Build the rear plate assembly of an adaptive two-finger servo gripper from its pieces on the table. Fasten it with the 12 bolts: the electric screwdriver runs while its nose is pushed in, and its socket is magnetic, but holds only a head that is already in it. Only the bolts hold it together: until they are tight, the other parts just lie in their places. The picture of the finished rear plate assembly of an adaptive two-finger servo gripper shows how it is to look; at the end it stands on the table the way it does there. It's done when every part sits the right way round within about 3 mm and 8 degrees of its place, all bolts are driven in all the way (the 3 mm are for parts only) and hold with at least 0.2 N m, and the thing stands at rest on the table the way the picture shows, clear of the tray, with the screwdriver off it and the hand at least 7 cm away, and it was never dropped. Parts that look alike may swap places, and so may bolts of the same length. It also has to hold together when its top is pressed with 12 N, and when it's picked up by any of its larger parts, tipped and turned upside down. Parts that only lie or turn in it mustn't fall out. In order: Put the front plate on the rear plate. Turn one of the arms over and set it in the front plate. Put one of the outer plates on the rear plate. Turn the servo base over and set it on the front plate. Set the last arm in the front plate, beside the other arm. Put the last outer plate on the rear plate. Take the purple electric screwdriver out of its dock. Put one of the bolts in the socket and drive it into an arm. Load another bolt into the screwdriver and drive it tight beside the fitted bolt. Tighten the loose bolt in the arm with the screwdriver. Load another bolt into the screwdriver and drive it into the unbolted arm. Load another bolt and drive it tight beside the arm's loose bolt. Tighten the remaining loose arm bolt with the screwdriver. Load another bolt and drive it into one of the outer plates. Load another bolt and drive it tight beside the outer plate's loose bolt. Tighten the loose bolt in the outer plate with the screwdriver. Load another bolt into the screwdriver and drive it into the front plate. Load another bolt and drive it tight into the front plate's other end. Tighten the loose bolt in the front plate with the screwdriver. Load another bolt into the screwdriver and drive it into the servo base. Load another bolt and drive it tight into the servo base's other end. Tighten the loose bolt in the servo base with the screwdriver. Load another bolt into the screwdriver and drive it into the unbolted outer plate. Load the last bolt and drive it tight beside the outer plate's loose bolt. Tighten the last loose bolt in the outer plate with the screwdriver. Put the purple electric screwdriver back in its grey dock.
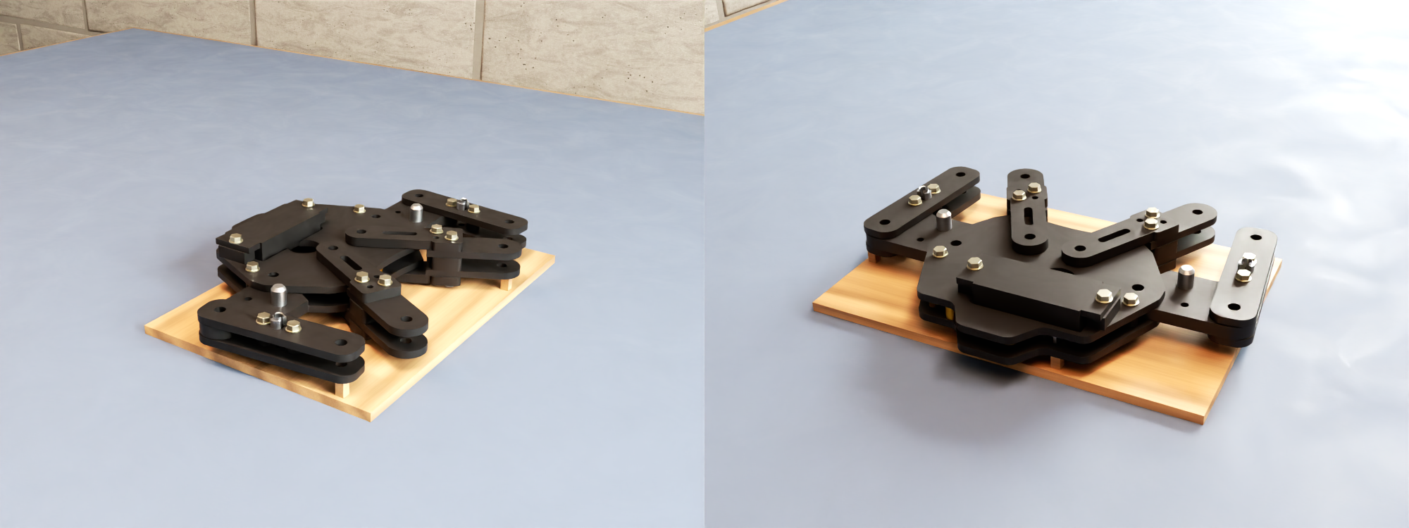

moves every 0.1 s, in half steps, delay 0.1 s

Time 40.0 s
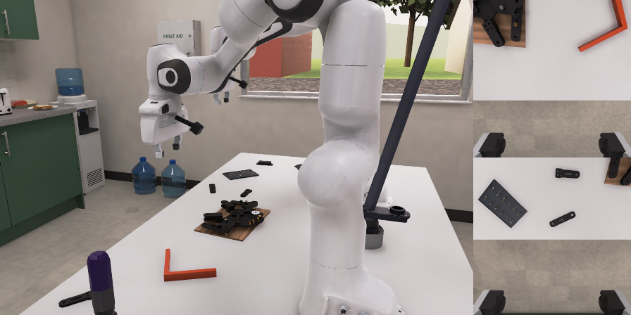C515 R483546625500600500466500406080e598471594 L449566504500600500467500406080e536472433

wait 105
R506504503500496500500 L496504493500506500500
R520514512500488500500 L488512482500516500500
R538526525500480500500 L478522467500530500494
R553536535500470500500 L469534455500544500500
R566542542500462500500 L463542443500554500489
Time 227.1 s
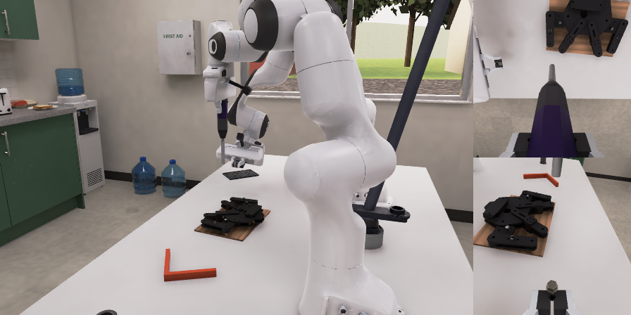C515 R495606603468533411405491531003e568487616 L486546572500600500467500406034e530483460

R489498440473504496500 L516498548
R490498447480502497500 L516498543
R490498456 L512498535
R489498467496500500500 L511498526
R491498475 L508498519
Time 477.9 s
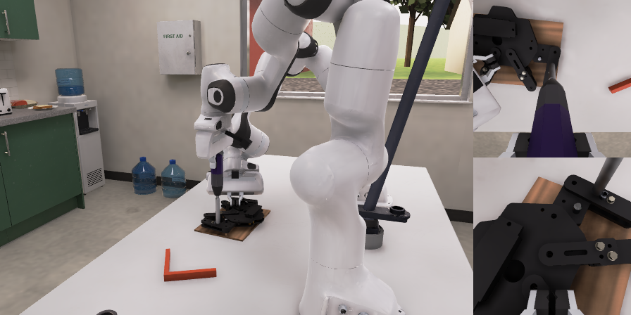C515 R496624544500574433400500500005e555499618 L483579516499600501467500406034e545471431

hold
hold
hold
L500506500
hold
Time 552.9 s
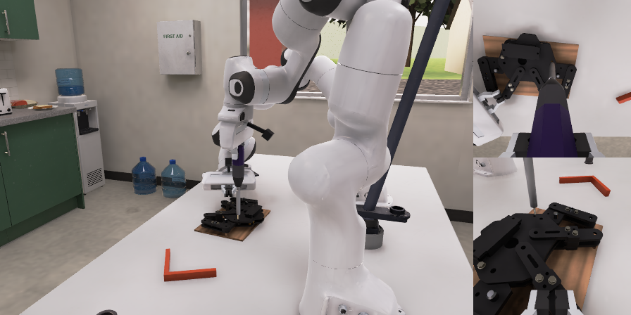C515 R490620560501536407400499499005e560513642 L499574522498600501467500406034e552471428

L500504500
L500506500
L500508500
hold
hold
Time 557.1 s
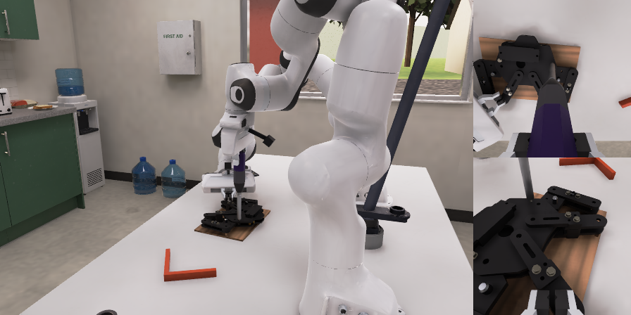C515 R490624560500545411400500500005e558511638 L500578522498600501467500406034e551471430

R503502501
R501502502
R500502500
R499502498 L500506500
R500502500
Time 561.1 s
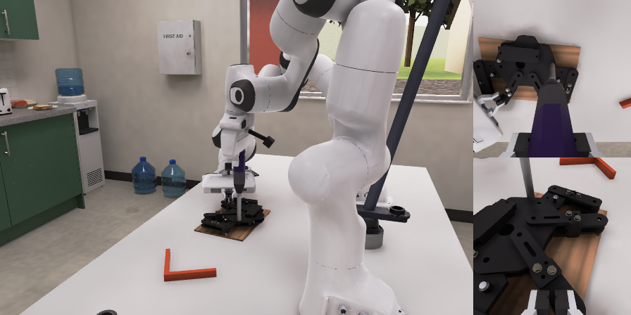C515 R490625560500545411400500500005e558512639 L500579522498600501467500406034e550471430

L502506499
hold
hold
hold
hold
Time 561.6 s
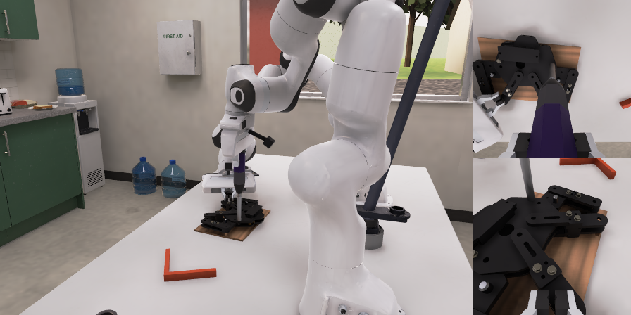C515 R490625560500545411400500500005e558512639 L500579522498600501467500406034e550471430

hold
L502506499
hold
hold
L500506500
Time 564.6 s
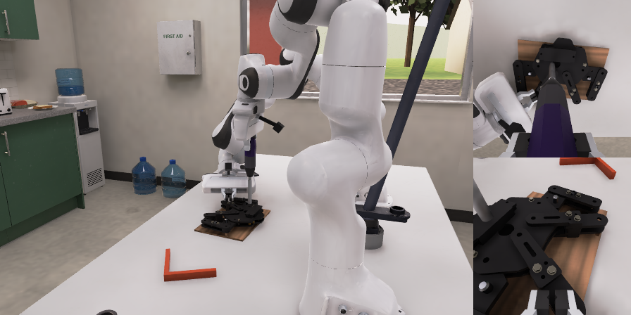C515 R490625560500545411400500500005e558512639 L509572543498600500467500406034e546472438

R500504500 L514502531
L508506519
L506510511
L503512505
L501508502
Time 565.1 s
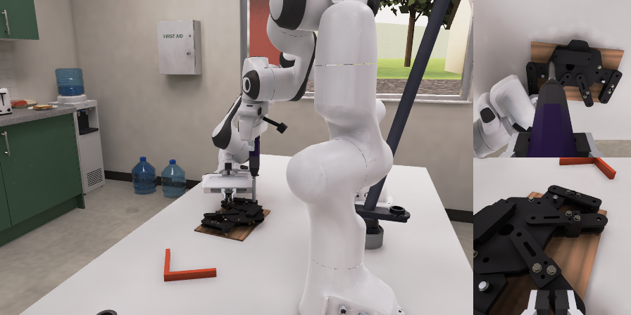C515 R490625560500545411400500500005e558512639 L512574549498600501467500406034e542474444

L500504500
hold
hold
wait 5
L500500500
L500504500
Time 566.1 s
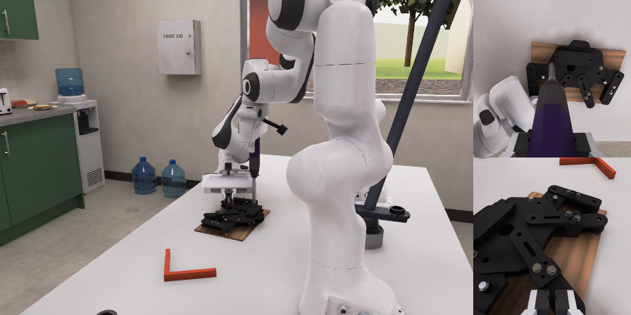C515 R490625560500545411400500500005e558512639 L513576549498600501467500406034e542474445

L500508500
L500508500
L500506500
hold
hold
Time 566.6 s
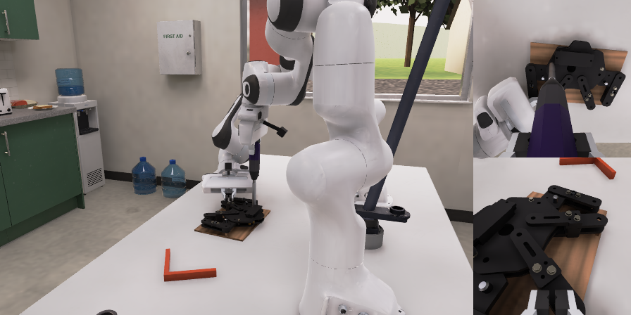C515 R490625560500545411400500500005e558512639 L513578549498600501466500406034e541474445

hold
hold
hold
hold
hold
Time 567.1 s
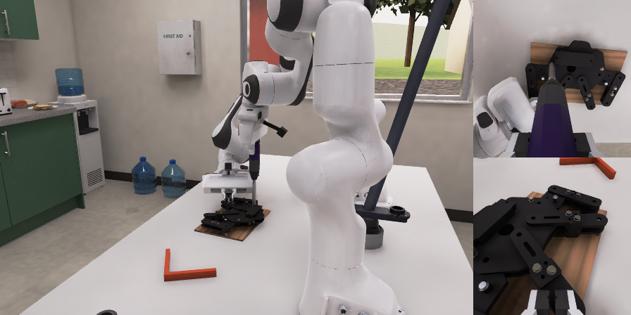C515 R490625560500545411400500500005e558512639 L513578549498600501466500406034e541474445

hold
hold
L500498500
L500496500
L500494500
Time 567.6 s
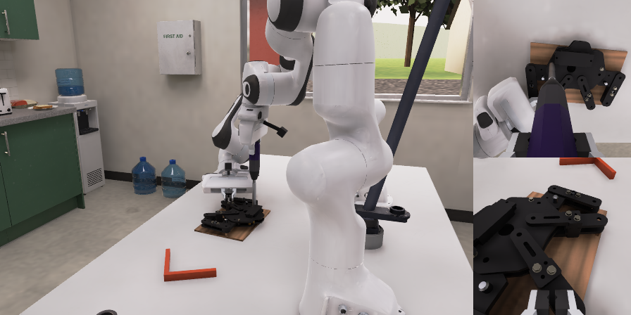C515 R490625560500545411400500500005e558512639 L513578549498600501467500406034e541474445

L498494501
hold
L498500501
L498502501
L500504500
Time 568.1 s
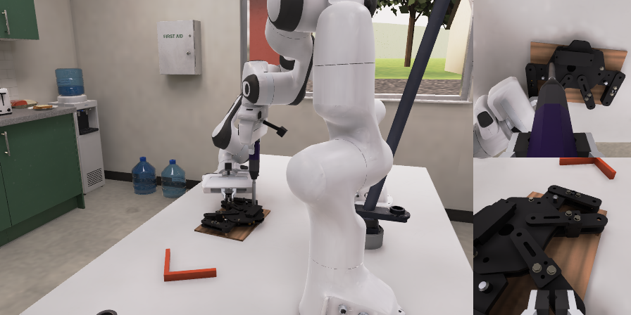C515 R490625560500545411400500500005e558512639 L512577549498600501466500406034e541474445

L500502500
hold
hold
hold
hold
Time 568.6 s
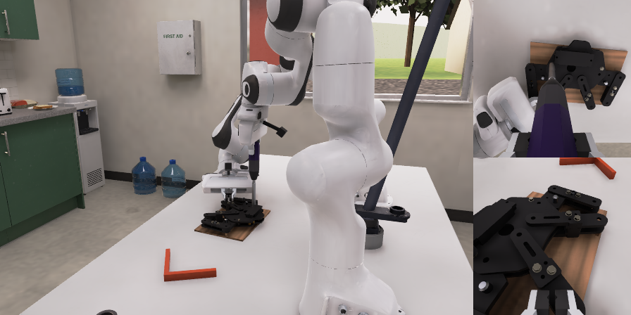C515 R490625560500545411400500500005e558512639 L512578549498600501466500406034e541474446

hold
hold
hold
hold
L500504500
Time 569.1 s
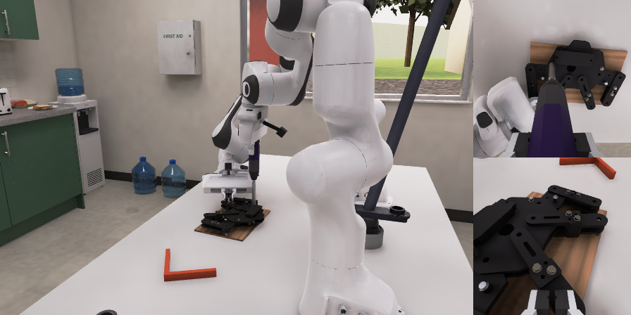C515 R490625560500545411400500500005e558512639 L512578549498600501467500406034e541474445

L500506500
L500506500
L500506500
hold
hold
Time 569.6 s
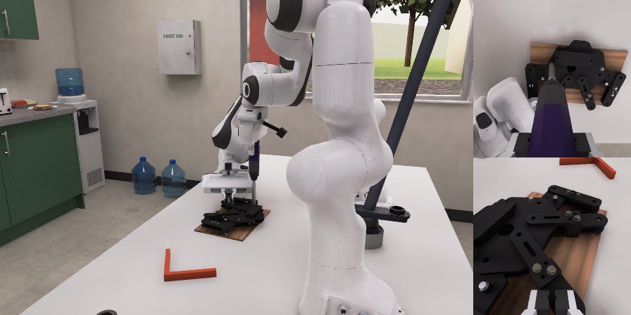C515 R490625560500545411400500500005e558512639 L512579549498600501467500406034e541475446

L500502500
L500506500
hold
hold
hold
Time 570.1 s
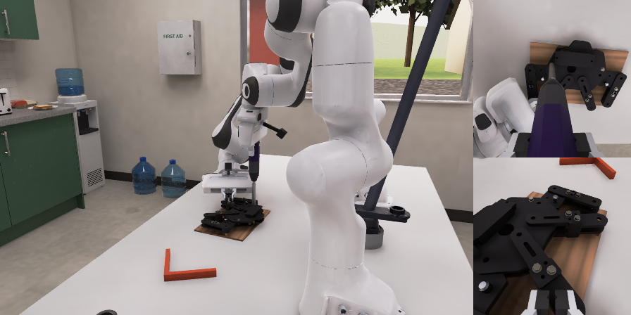C515 R490625560500545411400500500005e558512639 L512579549498600501467500406034e541475446

hold
hold
L500506500
hold
L500506500
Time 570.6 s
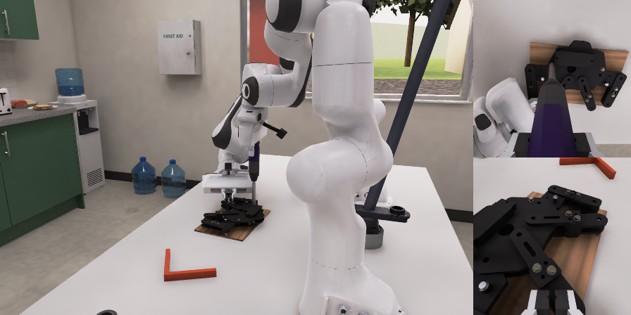C515 R490625560500545411400500500005e558512639 L512579549498600501467500406034e541475446

L500506500
hold
L500506500
hold
L500506500
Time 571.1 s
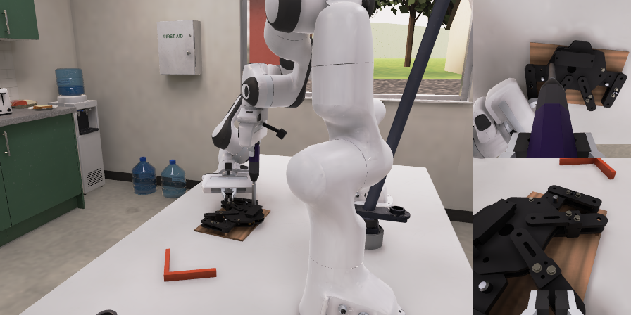C515 R490625560500545411400500500005e558512639 L512579549498600501467500406034e540475446

L500508500
hold
hold
hold
hold
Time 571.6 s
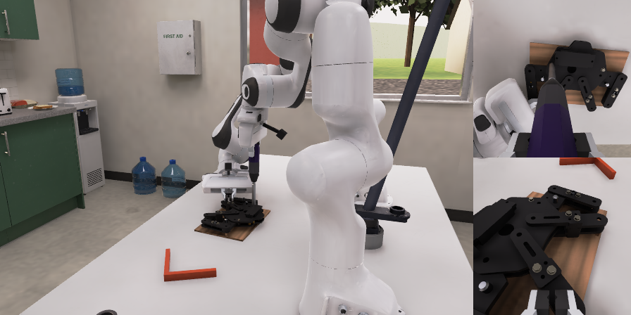C515 R490625560500545411400500500005e558512639 L512580549498600501467500406034e540475446

hold
L500508500
hold
hold
hold
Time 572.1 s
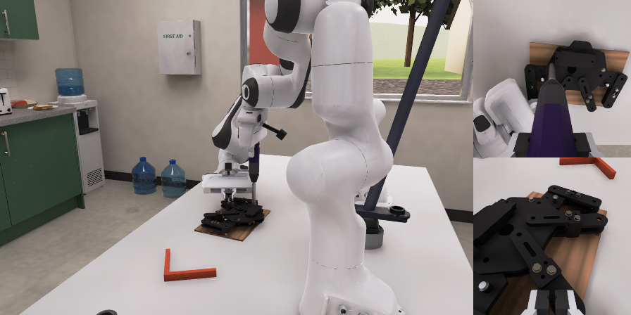C515 R490625560500545411400500500005e558512639 L512580549498600501467500406034e540475447

hold
hold
hold
hold
L502508499
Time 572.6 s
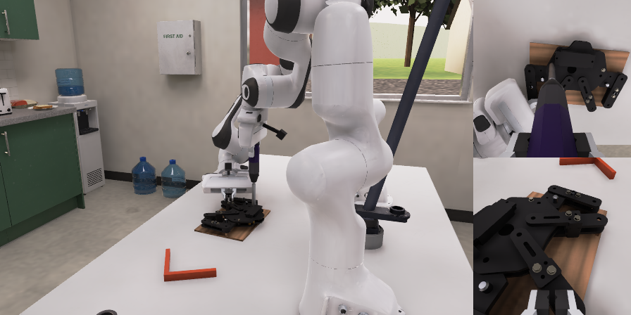C515 R490625560500545411400500500005e558512639 L512580549499600501467500406034e540475447

hold
hold
L500506500
hold
L500508500
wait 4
L500508500
hold
hold
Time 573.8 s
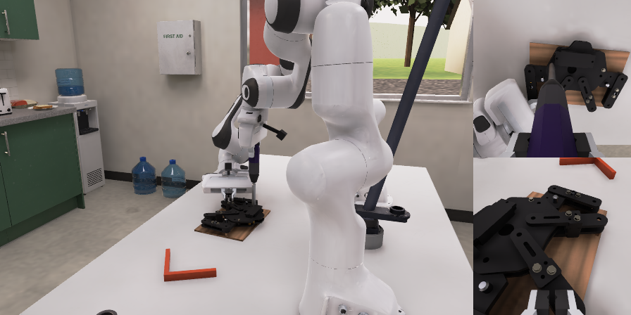C515 R490625560500545411400500500005e558512639 L512580549498600500467500406034e540475447

hold
hold
hold
hold
hold
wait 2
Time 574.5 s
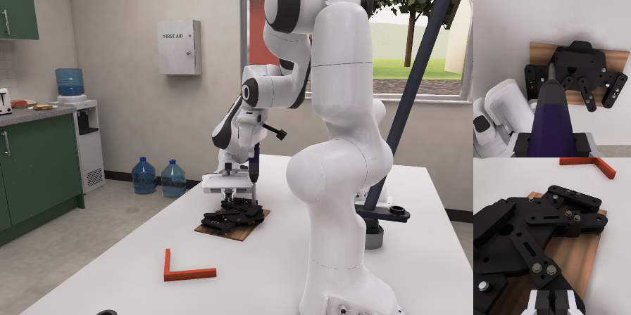C515 R490625560500545411400500500005e558512639 L512580549498600500467500406034e540475447

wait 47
L502506499
L501502497
L499494498
L499488498
L500478500
L499460503
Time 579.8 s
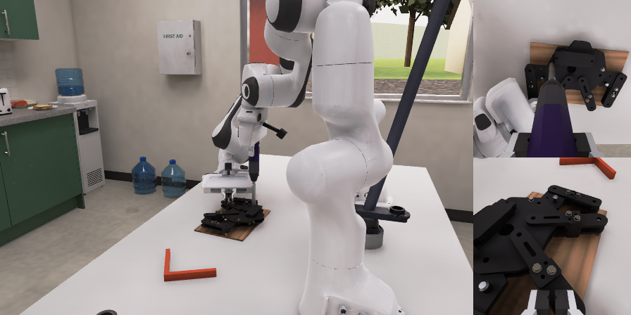C515 R490625560500545411400500500005e558512639 L512579549498600501467501406034e541475446

R501494502 L497448504
R501478506 L498446501
R499458519503500501500 L496444502
R499446537506500499500 L496444505
R499454562514502497500 L491448505
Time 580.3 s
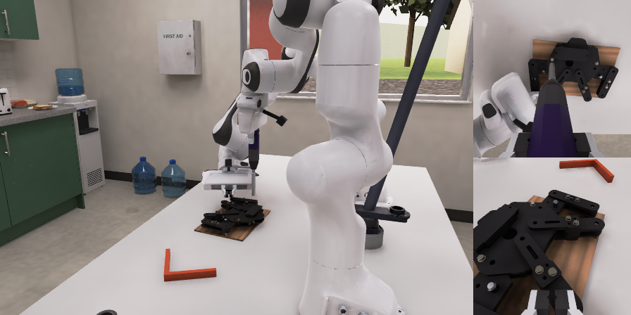C515 R490620562500546411400500500005e560507638 L512567549498600501466500406034e544473442

R497476588527502495500 L489448508
R495494605533504494500e530454471 L482450514
R495500609535504493500 L478454518
R497502613535506493500 L472462524
R496500611536506495500 L465472528
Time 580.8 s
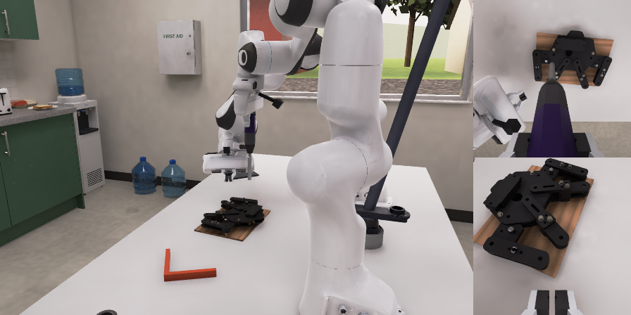C515 R490614585500565424400504504005e569493630 L508554552498600501466500406034e544473441

R497502613536506495500 L461480530
R495502614536506495500 L460488531
R493500615537506496504 L460494531
R492500613537506496500 L458498532
R494500612537508496500 L458498532
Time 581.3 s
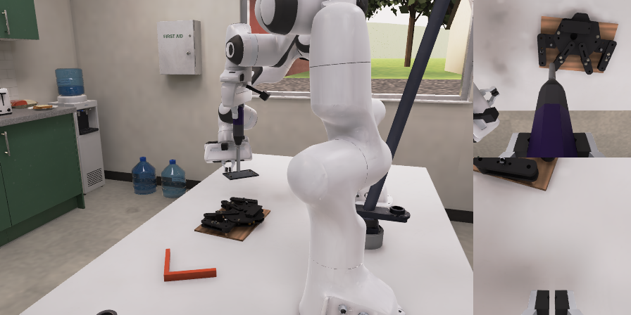C515 R489614616500586448401507512005e572488624 L498549560498600501466500406034e537476448

R498500615537508496500 L460496531
R498502615538508498500 L467496527
R496506616536508499500e493508508 L474498523
R495510609536508499500 L480498518
R495520605533506498500 L484498513
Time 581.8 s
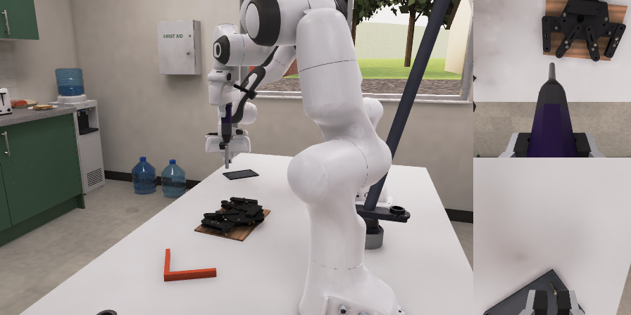C515 R488615646500598478402504521007e571488624 L488549568499600501467500406034e530480456

R494530582527504499500 L489498508
R500540559521504500500 L492498506
R499540532 L496496505
R499536512507500501500
R499530503
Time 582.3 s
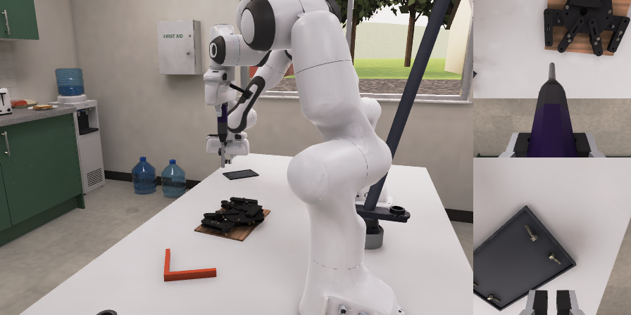C515 R487622666500600498403500526007e565494627 L485549570498600501466500406034e528482458

R499524498 L500498500
R501516502
R500506500
hold
hold
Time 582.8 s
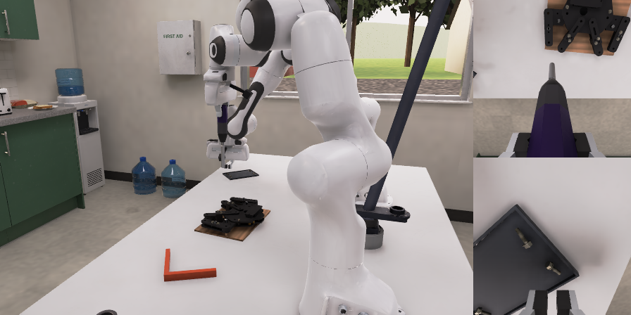C515 R487627666500600500403500526007e563497628 L485549570498600501466500406034e528482458

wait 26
R498500501500492500500
R498500501500480500500
R499500503500468500500
R499500503500458500500
R498500501500454500500
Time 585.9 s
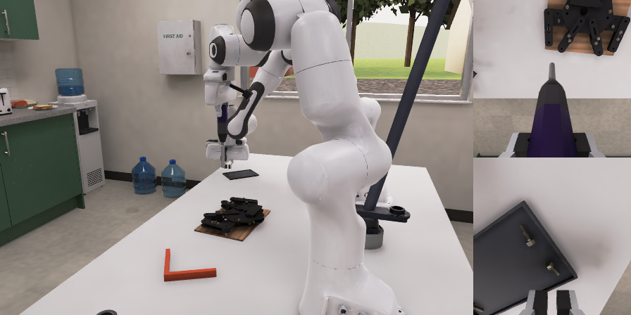C515 R487627666500600500401500512007e563497629 L485549570498600501466500406034e528482458

R498500501500454500500e510506519
R496500502500460500500
R497500504499468498500
R498498501498478501500
R500500500498484501500
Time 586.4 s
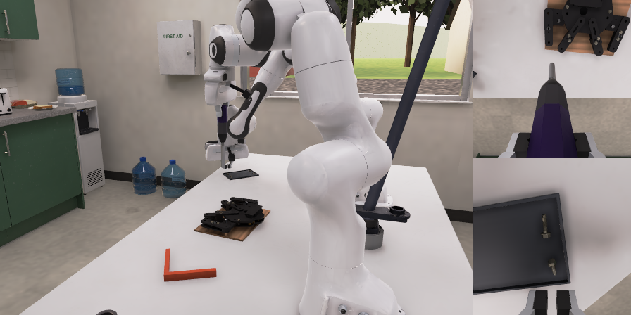C515 R486627667500600500404500473007e565498633 L485549570498600501466500406034e528482458

R501500502500488500500
R498500501500492500500
R498500501500496500500
hold
hold
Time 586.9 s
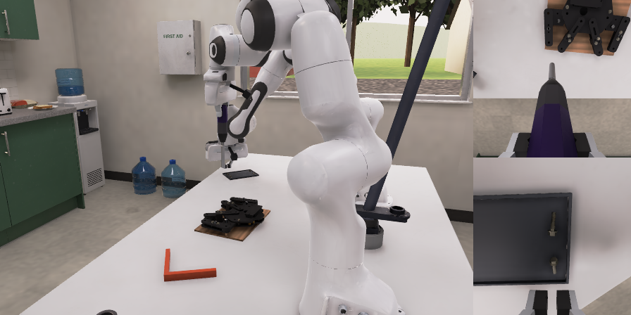C515 R486627667500600500407500463007e566498634 L485549570498600501466500406034e528482458

hold
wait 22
R500502500500498500506
R500512496500494500500
R502520492500492500507
R502520492
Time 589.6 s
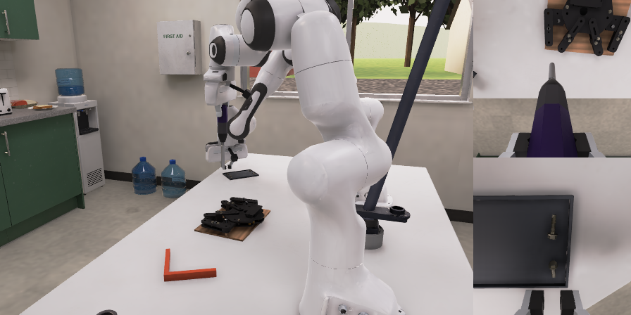C515 R486629666500600500408500460014e565499634 L485549570498600501466500406034e528482458

R500516496500498500500
R498514496500498500500
R501512497
R502508499
R503506501
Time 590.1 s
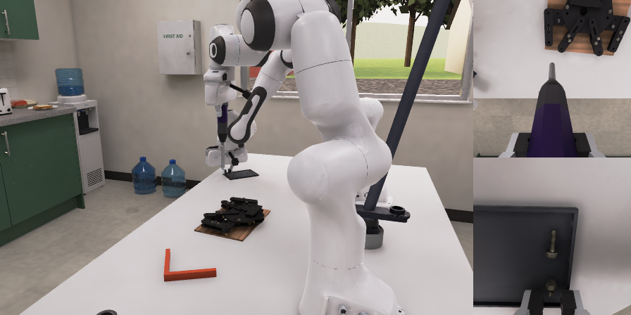C515 R486633665500600500409500458014e564501635 L485549570498600501466500406034e528482458

R501504502
R500502500
hold
R500500500500500500497
hold
hold
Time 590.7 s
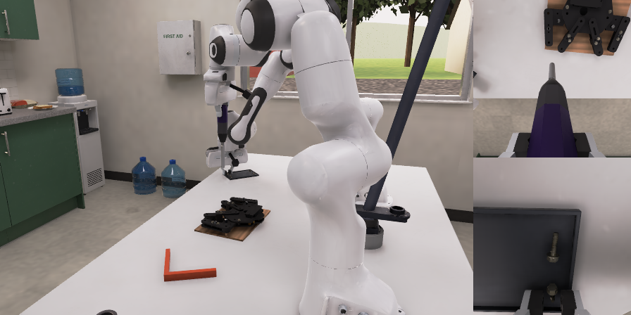C515 R486634665500600500409500458014e563502635 L485549570498600501466500406034e528482458

R500500500500500500497
hold
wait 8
R503500501
R505500502
R507500505
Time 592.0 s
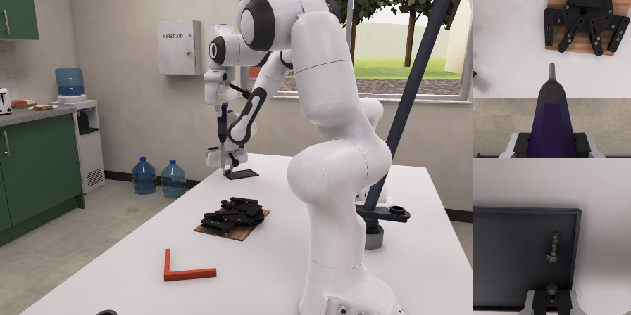C515 R486634665500600500409500458009e563502635 L485549570498600501466500406034e528482458

R507500505
R506500503
R504500500500500500505
R503500501500500500504
hold
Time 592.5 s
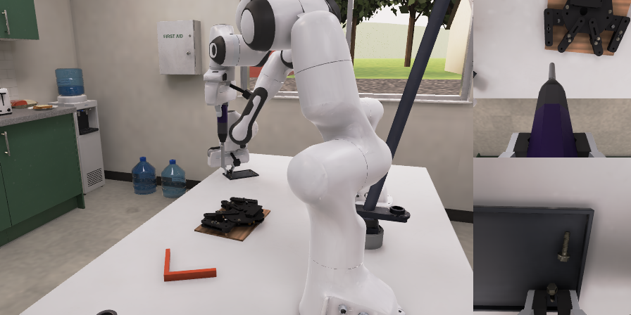C515 R488634666500600500409500458009e564501635 L485549570498600501466500406034e528482458

hold
hold
R500496500
R499488503
R497482504
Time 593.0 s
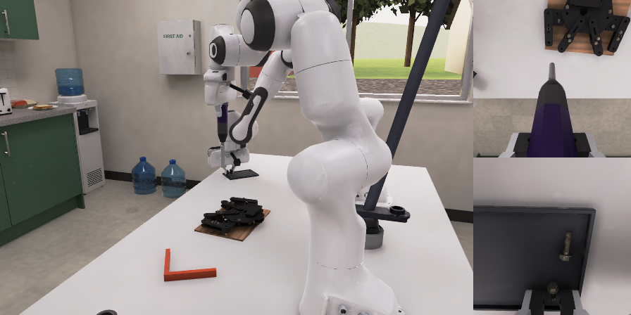C515 R488633666500600500409500458013e564501635 L485549570498600501466500406034e528482458

R497484504
R497490504
R498492505
hold
R499496503
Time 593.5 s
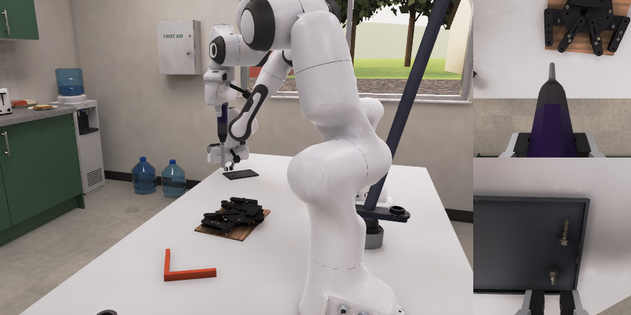C515 R488630668500600500409500458013e566500635 L485549570498600501466500406034e528482458

hold
hold
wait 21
R500502500500500500503
R499510498500498500500
R499516498500496500496
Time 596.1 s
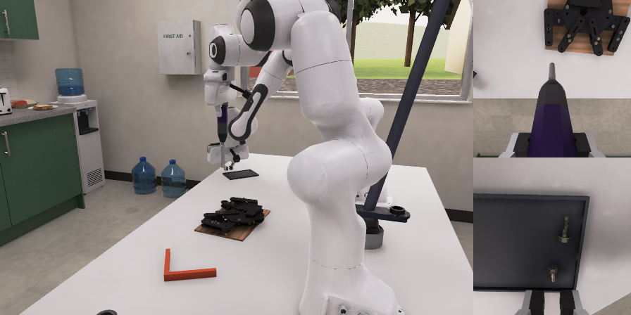C515 R488630668500600500409500458015e566499635 L485549570498600501466500406034e528482458

R499516498
R498512501
R500510500500500500506
R500508500
R500506500
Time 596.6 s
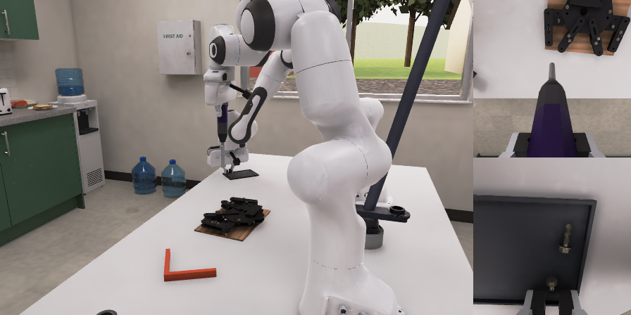C515 R487634667500600499410500457011e564502636 L485549570498600501466500406034e528482458

R500506500
hold
R499502498
R499502498500498500497
R500502500
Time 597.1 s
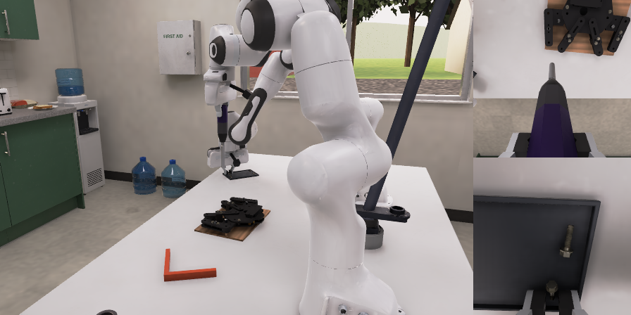C515 R487635667500600500410500457011e564502636 L485549570498600501466500406034e528482458

hold
R500500500500502500497
hold
R500500500500500500497
hold
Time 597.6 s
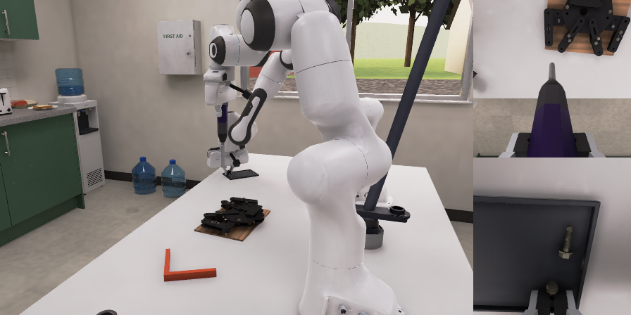C515 R487635667500600500410500457003e563503636 L485549570498600501466500406034e528482458

hold
R500500500500500500504
hold
hold
hold
hold
